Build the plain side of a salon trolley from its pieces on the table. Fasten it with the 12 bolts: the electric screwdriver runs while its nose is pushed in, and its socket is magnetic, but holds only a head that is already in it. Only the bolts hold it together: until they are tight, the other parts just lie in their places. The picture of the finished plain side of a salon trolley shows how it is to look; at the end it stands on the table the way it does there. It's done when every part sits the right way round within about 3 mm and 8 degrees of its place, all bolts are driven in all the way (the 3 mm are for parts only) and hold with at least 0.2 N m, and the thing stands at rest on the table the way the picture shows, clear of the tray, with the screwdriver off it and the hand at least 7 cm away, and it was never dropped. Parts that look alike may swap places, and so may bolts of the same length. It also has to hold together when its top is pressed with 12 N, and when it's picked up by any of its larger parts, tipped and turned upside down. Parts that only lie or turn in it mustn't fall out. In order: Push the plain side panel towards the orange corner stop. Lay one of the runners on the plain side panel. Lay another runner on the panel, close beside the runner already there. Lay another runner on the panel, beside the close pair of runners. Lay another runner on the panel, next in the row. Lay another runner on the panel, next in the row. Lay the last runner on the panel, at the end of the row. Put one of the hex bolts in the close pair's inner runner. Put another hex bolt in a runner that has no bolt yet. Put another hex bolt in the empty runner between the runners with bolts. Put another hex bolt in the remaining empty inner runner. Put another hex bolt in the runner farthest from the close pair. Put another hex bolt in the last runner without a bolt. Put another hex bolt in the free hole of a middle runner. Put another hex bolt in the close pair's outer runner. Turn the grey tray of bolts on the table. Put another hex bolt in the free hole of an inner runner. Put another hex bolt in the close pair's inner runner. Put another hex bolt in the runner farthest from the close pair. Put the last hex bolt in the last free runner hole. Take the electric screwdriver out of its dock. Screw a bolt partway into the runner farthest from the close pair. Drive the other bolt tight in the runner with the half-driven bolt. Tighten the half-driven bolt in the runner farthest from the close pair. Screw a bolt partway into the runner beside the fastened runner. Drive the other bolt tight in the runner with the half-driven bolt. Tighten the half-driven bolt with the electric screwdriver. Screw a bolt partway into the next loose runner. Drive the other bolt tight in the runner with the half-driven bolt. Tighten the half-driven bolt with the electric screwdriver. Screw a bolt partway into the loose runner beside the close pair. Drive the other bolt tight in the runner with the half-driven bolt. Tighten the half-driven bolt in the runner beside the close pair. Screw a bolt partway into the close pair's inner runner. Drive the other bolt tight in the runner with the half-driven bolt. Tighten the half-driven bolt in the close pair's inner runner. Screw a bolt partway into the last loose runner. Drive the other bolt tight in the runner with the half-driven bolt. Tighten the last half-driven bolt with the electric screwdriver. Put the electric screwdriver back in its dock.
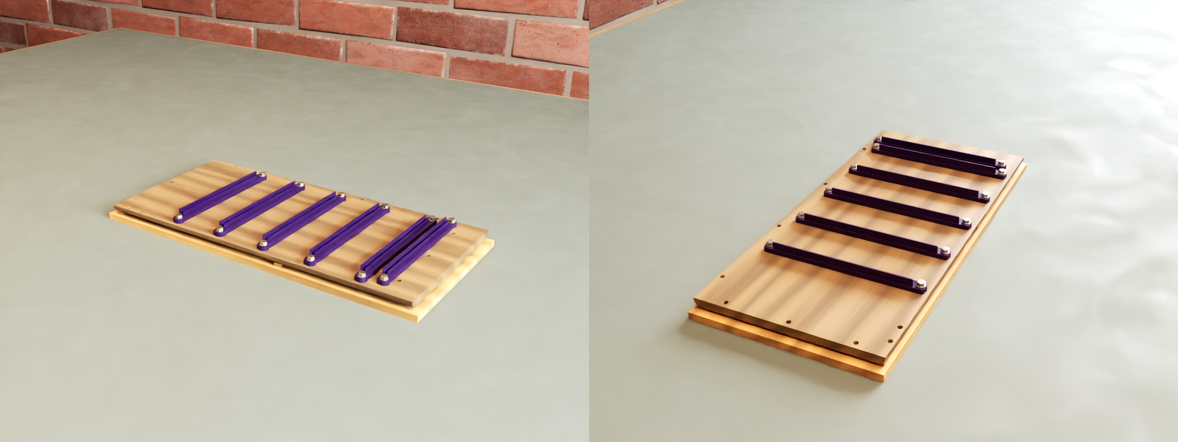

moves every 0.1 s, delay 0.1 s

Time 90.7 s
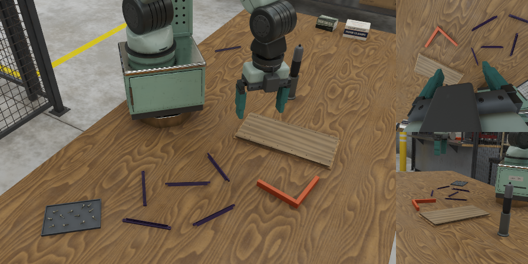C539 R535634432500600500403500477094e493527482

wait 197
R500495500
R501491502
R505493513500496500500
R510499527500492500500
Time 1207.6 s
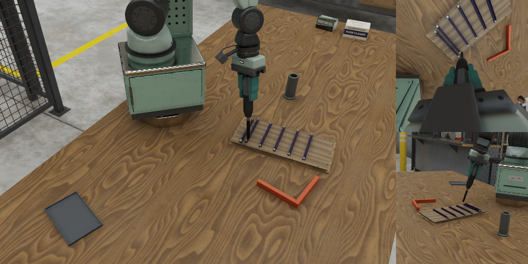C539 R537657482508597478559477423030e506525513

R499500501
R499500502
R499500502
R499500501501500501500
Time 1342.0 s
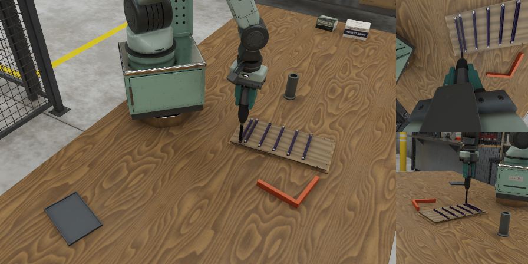C539 R533659475500600503590501457030e492530475

hold
R500502500
R500503500
hold
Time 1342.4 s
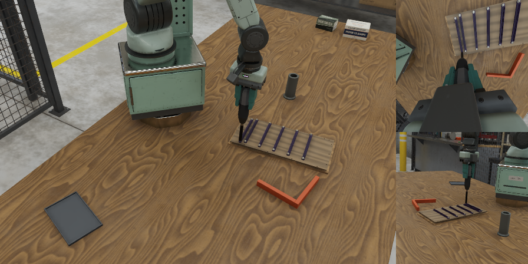C539 R533659475500600503590501457030e492530475

hold
hold
R500503500
hold
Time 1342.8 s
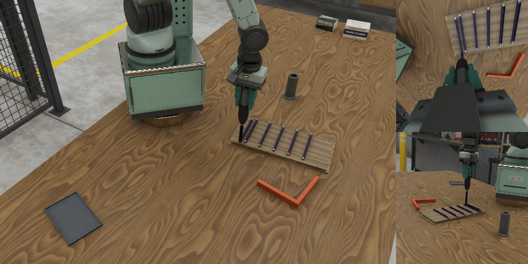C539 R533660475500600503590501457030e492530475

R500503500
hold
R500503500
hold
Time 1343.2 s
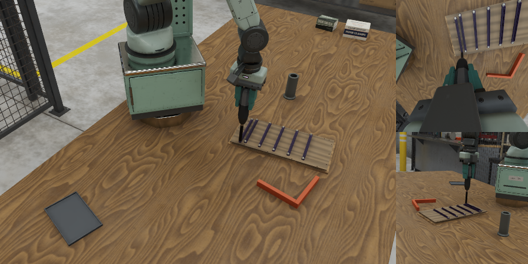C539 R533660475500600503590501457030e492530475

R500503500
hold
R499503500
R499504500
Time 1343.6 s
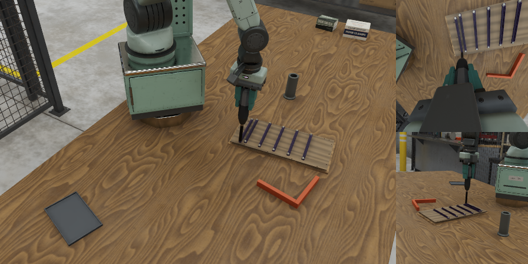C539 R533660475500600503590501457030e493531475

hold
R500503500
hold
hold
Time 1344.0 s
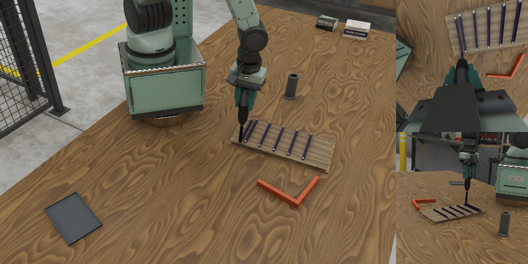C539 R533660475500600503590501457030e493531475

hold
hold
hold
hold
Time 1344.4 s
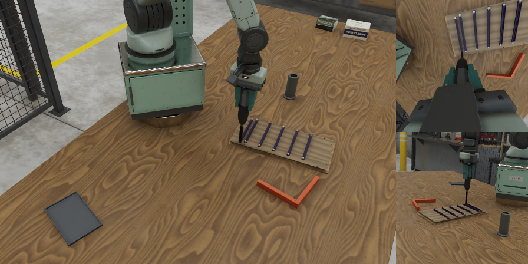C539 R533660475500600503591501458030e493531475

hold
hold
hold
hold
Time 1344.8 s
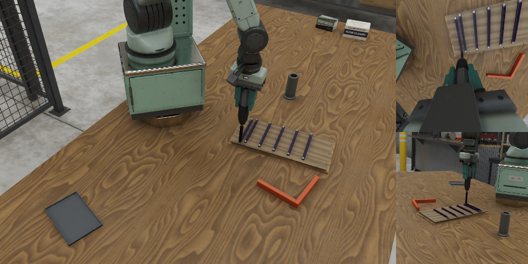C539 R533660475500600503590501457030e493531475

hold
R500503500
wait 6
R501503499501500501500
R505503494505500504500
R509503489509500507500
R513504485511501510500
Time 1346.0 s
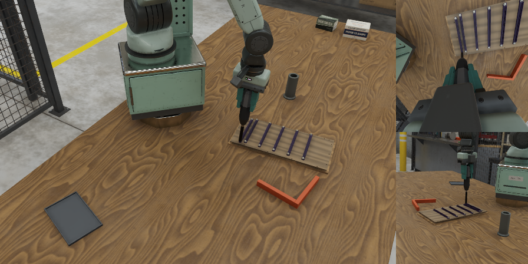C539 R535660474496600508590507458030e492533472

R516505483513500512500
R516507483513500512500
R514508485512500511500
R510507489509500508500
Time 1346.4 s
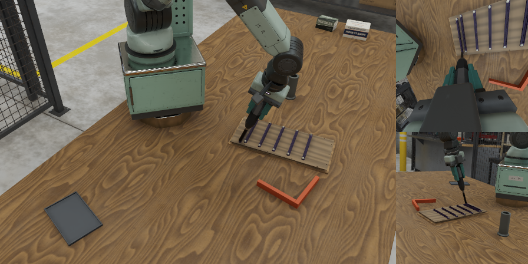C539 R542662466475592530586535463030e498551455

R505504494505500504500
R502502498
R500500500
R500497500
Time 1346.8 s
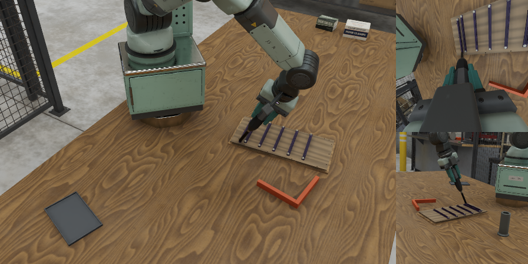C539 R543662464472590534584540464030e500555452

R499494501499500499500
R497490504497500497500
R494486507494500494500
R492479513491500492500
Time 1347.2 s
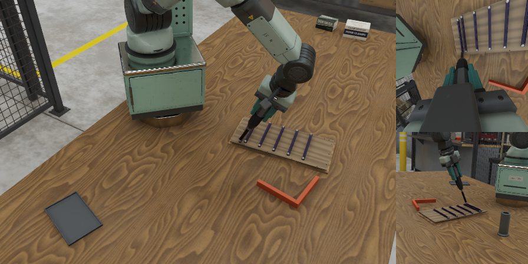C539 R543660465475592531586536463030e498552454

R492474518489500490500
R493475522489500489500
R493480524489501489500
R492486524488500490500
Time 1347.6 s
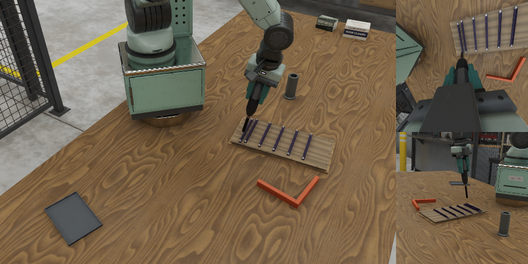C539 R539650474490598515590515458030e490535467

R492492519489500491500
R495496511494500494500
hold
hold
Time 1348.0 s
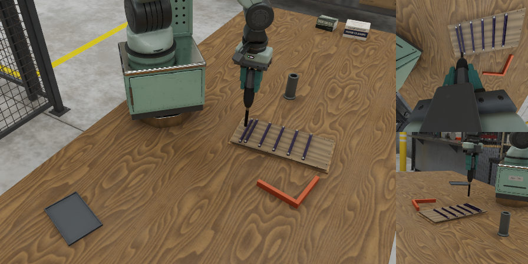C539 R537648480502600502590500457030e486524482

hold
R500499500
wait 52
R500498500
R501493501
R503487503
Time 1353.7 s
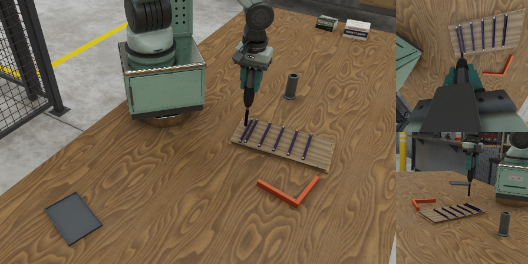C539 R537647480501600503590500457030e486524482

R507479510500501500500
R514474518500502500500
R522475527500503500500
R527479534500504500500
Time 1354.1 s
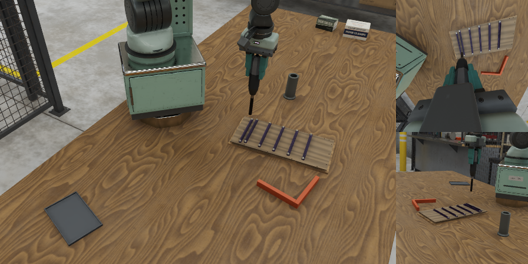C539 R543637488501600502589500455030e484521489

R530483539500505500500
R531487540500504500500
R531492540500504500500
R531494540500504500500
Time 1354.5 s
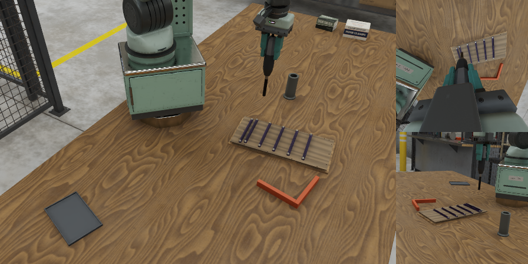C539 R554631502501600502586500450030e489521493

R532495541500504500500
R532497541501504499500
R531500540501504499500
R532501541500504500500
